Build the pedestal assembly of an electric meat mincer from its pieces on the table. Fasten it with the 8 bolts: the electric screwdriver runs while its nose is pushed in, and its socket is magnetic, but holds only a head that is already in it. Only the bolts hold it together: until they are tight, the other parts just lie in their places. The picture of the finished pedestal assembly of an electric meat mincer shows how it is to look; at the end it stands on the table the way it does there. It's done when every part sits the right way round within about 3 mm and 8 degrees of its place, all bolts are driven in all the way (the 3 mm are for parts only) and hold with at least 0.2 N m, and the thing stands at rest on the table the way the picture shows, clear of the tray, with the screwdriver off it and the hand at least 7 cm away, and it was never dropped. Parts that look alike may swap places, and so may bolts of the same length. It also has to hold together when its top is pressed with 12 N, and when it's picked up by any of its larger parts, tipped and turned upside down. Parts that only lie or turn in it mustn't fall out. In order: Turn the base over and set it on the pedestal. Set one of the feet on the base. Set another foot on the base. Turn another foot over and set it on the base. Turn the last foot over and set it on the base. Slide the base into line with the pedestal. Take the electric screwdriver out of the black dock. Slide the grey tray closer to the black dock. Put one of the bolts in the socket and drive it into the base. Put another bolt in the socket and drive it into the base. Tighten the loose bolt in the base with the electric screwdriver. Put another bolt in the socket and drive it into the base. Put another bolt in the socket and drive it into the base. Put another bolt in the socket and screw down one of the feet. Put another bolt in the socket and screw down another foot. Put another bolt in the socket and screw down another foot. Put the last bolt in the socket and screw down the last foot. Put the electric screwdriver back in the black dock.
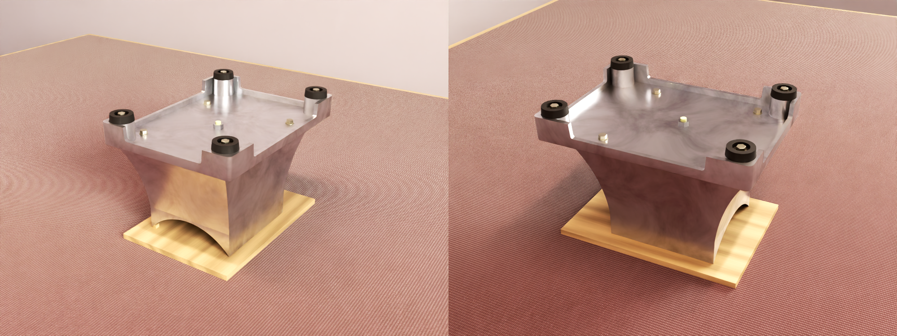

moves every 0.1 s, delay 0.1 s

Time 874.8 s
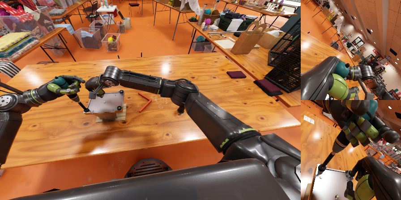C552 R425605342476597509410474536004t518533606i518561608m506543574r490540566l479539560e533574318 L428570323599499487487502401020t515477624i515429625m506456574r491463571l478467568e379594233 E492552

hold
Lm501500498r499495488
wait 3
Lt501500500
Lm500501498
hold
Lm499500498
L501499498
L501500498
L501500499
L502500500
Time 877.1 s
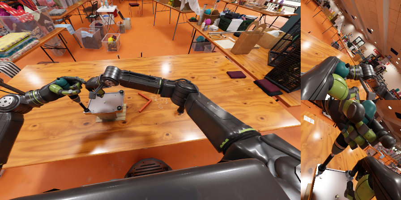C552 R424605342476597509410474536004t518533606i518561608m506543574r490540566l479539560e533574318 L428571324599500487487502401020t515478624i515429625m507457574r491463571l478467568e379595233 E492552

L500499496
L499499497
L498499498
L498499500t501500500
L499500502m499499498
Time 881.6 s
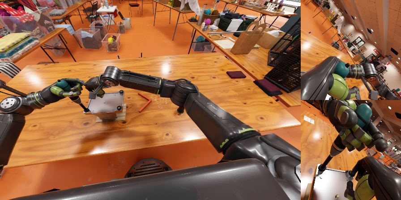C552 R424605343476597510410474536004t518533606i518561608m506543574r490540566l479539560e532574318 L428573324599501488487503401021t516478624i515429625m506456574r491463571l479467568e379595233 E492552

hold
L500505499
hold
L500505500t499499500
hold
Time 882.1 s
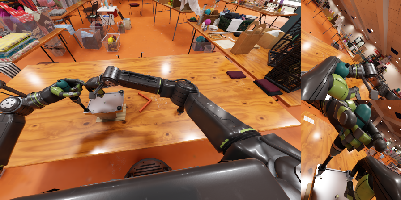C552 R424605343476597510410474536004t518533606i518561608m506543574r490540566l479539560e532574318 L428574324599501488488503401020t516478624i515429625m506456574r491463571l479467568e379596233 E492552

hold
hold
hold
hold
hold
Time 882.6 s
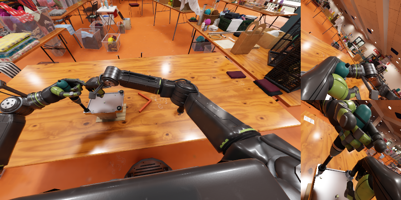C552 R424605343476597510410474536004t518533606i518561608m506543574r490540566l479539560e532574318 L428574324599501488488503401020t515478624i515429625m506456574r491463571l479467568e379596233 E492552

hold
hold
hold
Lm501501499
hold
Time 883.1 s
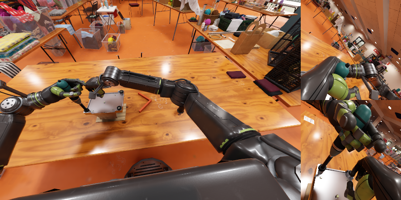C552 R424605343476597510410474536004t518533606i518561608m506543574r490540566l479539560e532574318 L428574324599501488488503401020t515478624i515429625m506456574r491463571l479466568e379596233 E492552

hold
Lt500499500r499495488
hold
hold
Lm499500498
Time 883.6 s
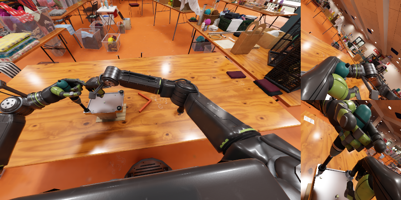C552 R424605343476597510410474536004t518533606i518561608m506543574r490540566l479539560e532574318 L428574324599501488488503401019t515477624i515429625m507457575r490463571l479466568e379596233 E492552

hold
hold
hold
hold
Lm500499499
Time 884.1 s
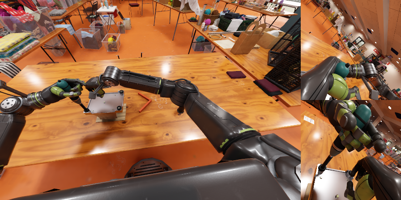C552 R424605343476597510410474536004t518533606i518561608m506543574r490540566l479539560e532574318 L428574324599501488488503401019t515477624i515429625m506457574r490463571l479466568e379596233 E492552

Lt501500500
hold
hold
hold
Lt499500500
hold
Ll501495483
Lm500500498
hold
Ll500494483
hold
hold
Ll500494484
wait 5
Lm500500499
hold
Lt500499499
hold
hold
hold
hold
R502499501e501495502 L500503500t500500501
R505498506499501500500e504488504 L500500500t500501501
R510497514498502499500 L499496500
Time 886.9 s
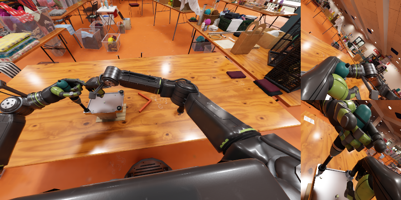C552 R424605343476597510410474535004t518533606i518561608m506543574r490540566l479539560e533574318 L428574324599501488488502401019t515477624i515429625m506456574r490463571l479467568e379596233 E492552

R517496523497503499500 L499494500
R523497530496504499500 L500493499
R527497535495504498500 L500488499t501499500r500494489
R530497536495505498500 L501481498501500501500
R534497533496505498500 L504477496502501502500
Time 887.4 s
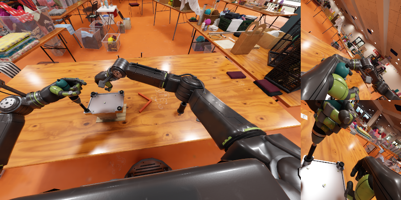C552 R432605354478597505412478541004t518533606i518561608m506543574r490540566l479539560e538570320 L428573324599499488488502401021t515478624i515429625m506457574r490463571l478467568e379595233 E492552

R538497530496505498500 L511477495503502502500
R541499528496505498500 L525484492507505503500t500499500
R543502526496504498500 L537493489512507504500
R545507522496504499500 L543498485514509504500
R546509518497504499500e526503501 L544500483515509505500t500499500r499495489e509513512
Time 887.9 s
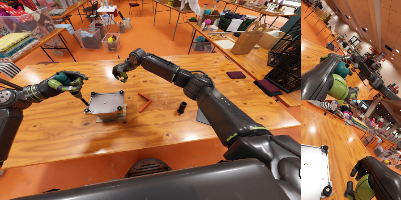C552 R454605373483599498415486551004t518533606i518561608m506543574r490540566l479539560e547569321 L437564320598504481481512403020t515478624i515429625m506457575r491463571l479467568e380595236 E492552

R547508515498504498500 L545502482515509505500m500499498
R547507514498503498500 L544504482515509505500
R548508511498503498500 L542505484515510505500
R549509508498503498500 L541507485515510505500
R549509504499502499500 L542508485515509505500
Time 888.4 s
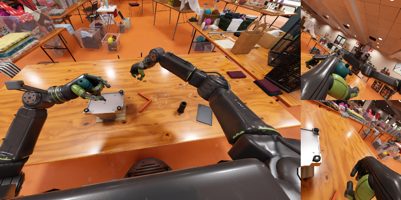C552 R479609381485599495419491558004t518533606i518561608m506543574r490540566l479539560e562571321 L460566311592519467462535414020t515478624i515429625m506456574r490463571l478467568e386602244 E492552

R548509500499502499500e534503491 L542509484515509505500
R547510496499502498500 L541511485515510505500
R547511495500502498500 L540514486515510505500l501494485
R548512495500502499500 L539516485515509504500
R548512495500502499500 L537517484515509504500t499499500
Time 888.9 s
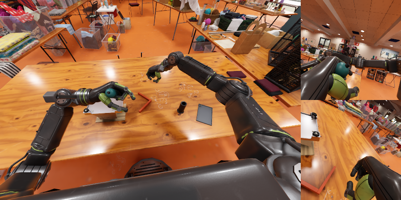C552 R505615382488599494421494561004t518533606i518561608m506543574r490540566l479539560e581573315 L481573303583536458445553436020t515478624i515429625m506456574r490463571l479467568e396609254 E492552

R548513495500501498500 L534517483515510505500m500500498
R547513494500501498500 L532518483515510505500
R545512492500501498500e526499483 L531520484515509505500
R545511490500501498500 L531522485515509505500
R545510489500501498500 L529523484515510505500
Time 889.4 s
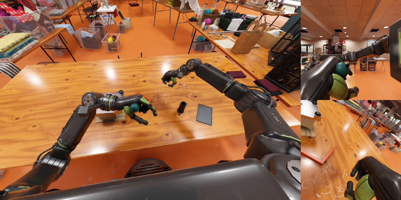C552 R530623379490599495423496563004t518533606i518561607m506543574r490540566l479539560e597575305 L500585295572554456431562463020t514477624i515429625m506456574r490463571l479467568e407614260 E492552

R545511488500500498500 L527524484515510504500m500500499
R545509488501500498500 L524522486514508503500t501499499
R544509488501501498500 L520518488512507503500
R544509488501500498500 L514513491509505503500t501500500
R545510488501500498500 L508508495506503502500
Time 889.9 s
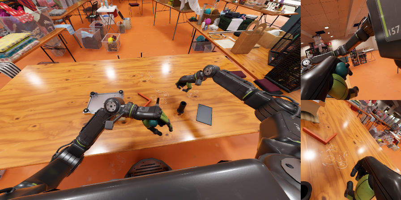C552 R555629374494600496423498564004t518533606i518561608m506543574r490540566l479539560e609575294 L514598288561569459423563491019t515477624i515429625m506456574r490463571l479467568e417617264 E492552

R546511488501500498500e516494481 L503502497
R546512488501500498500
R545513487501500498500
R542513485501500498500
R538511487501500498500
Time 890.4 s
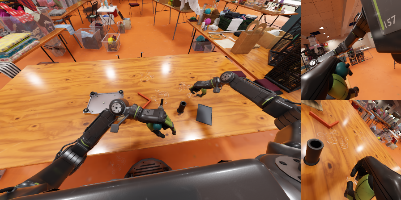C552 R580635368497600498423499564004t518533606i518561608m506543574r490540566l479539560e618573284 L516600287558571461422562496020t515478624i515429625m506456574r490463571l479467568e418617265 E492552

R531508490501501498500
R521505493
R512502495501500499500
R505500497
L499499499
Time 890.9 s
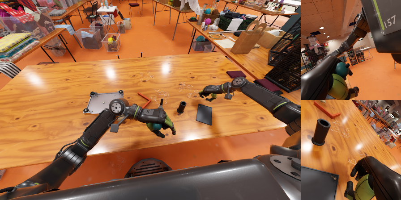C552 R595640363499600500423499564004t518533606i518561608m506543574r490540566l479539560e621572278 L516600287558571461422562495020t515478624i515429625m506456574r490463571l479467568e418617265 E492552

hold
Lm500500498r500495489
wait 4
Ll500494486
hold
hold
Lt500500501
hold
hold
Lr499495488
hold
Lt500499499
Ll501494485
Lt500499499m500499499
Lt500499500
hold
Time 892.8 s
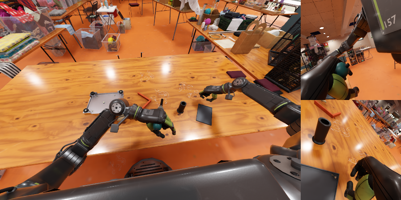C552 R596640363500600500423500564004t518533606i518561608m506543574r490540566l479539560e621572278 L516601287558571461422562495020t515478624i515429625m506456574r490463571l479467568e418617265 E492552

hold
Lm500500498
hold
hold
hold
Ll500494485
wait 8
Lt499499500
Lr500495489
hold
Lm500500498
hold
hold
Lt501500499
hold
Lt501500500l501494484
hold
hold
R497502496500501500500
R495509492500504500500
R492515489499506500500 Lr499495489
R489517488500508500500
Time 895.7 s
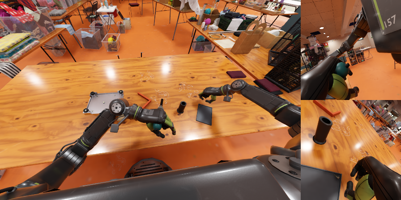C552 R594643361500600500426500567004t518533606i518561608m506543574r490540566l479539560e622572277 L516601287558571461422562495020t515478624i515429625m506456574r491463571l479467568e418617265 E492552

R489516490500507500500
R494513492
R497510495500503500500
R500507497500504500500 Lm500501499
R501504497500509499500 Ll500494485
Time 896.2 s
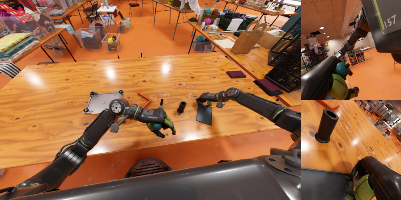C552 R591651358500600499433500574004t518533606i518561608m506543574r490540566l479539560e622573274 L516601287558571461422562495020t515478624i515429625m506456574r490463571l479467568e418617265 E492552

R502501494500514499500
R502501492500517500500i500501501
R502501493500519500500i500500501 Lm500500498
R501500494500519500500
R501499494500519499500
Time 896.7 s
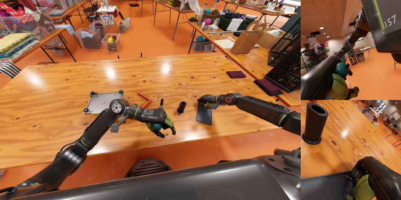C552 R592652356500600499453500589004t518533606i518561607m506543574r490540566l479539560e625569271 L516601287558571461422562495020t515478624i515429625m506457575r490463571l478467568e418617266 E492552

R501500494500519499500 Lt500500501
R501500495500519500500
R501499495500519500500 Lm500499499
R500499496500519500500i499501501 Lt500499500
R499499496500519500500
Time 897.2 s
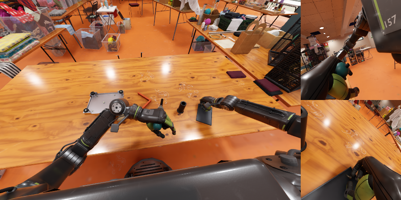C552 R593652353500600500490500600004t518533606i518561608m506543574r490540566l479539560e626568269 L516601287558571461422562495021t515479625i515429625m506456575r490463571l478467568e418617266 E492552

R498499496500519500500e498503502 Lt500498499m500500498
R498499496499518500500 Ll501494484
R498499496500517500500
R498496497500513500500
R499491497i500499500
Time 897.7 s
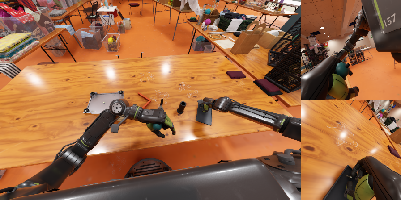C552 R593653351500600500523500597005t518533606i518562608m506543574r490540566l479539560e625571269 L516601287558571461422562495019t515477624i515429625m506456574r490463571l479467568e418617265 E492552

R499485499500502500500
R501482499
R506480498500503500500i500500499
R515481495500508500500 Lr500494489
R516483494500509500500
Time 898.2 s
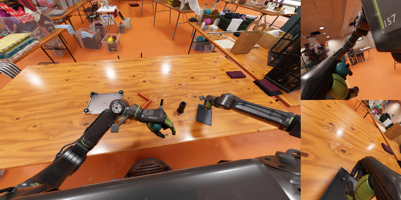C552 R594646351500600500529500596004t518533606i518561608m506543574r490540566l479539560e626568268 L516601287558571461422562495019t515477624i515429625m506456574r490463571l479467568e418617265 E492552

R513487496500507500500 Lt499500500
R507492498500504500500
R502496499 Lt500501500
Ll500494485
hold
Lr499495489
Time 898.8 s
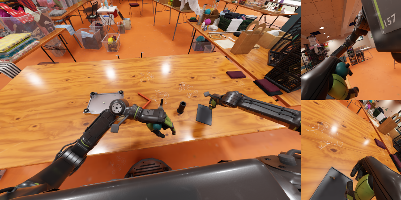C552 R600641350500600500539500592005t518533606i518561608m506543574r490540566l479539560e628563266 L516601287558571461422562495021t515479625i515429625m506456574r490463571l478467568e418617265 E492552

hold
hold
Lt500500501
hold
hold
Lt500499500
hold
Lt501498499
hold
hold
Lt500499500
Ll501494484
hold
hold
hold
hold
hold
hold
Lt499500500
hold
hold
hold
Lt500501500
hold
Lt501500500r500495488
hold
Ll500494485
Lm499500499
hold
Ll501494485
Lr499495489
hold
hold
Lm500499498
hold
Lm501500498
Lt500499500
hold
Ll500494485
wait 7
Lt499499500l501494485
Lm500500499
hold
hold
hold
hold
hold
hold
Lt500500501
Lm499499498r500494489
Lt501500500
hold
hold
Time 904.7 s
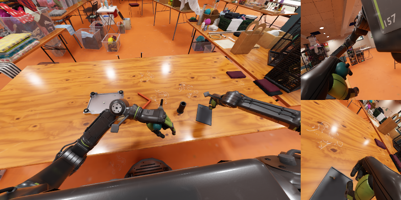C552 R600641350500600500539500592005t518533606i518561608m506543574r490540566l479539560e628563266 L516601287558571461422562495020t515478625i515429625m506456574r491463571l479467568e418617265 E492552

Lm500500499l500494485
hold
Lr499495489
Lt500499500m501500498
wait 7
Lm499500499l501494485
R498500499
R494506500500498500500
R490512502500496499500
R485517504500494499500 Lt499499499
R484517504501494500500 Lm500500498
